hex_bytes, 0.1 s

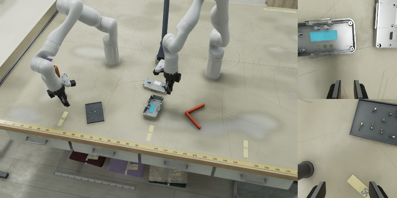R -469 1222 1175, 11 97 23, 45 16 -88, 64. L 104 1198 1225, 0 100 0, 40 0 92, 20. Camera 1328, -1 72 69, 100 1 0

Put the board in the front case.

74671E80D820805784404800800800800800800C43
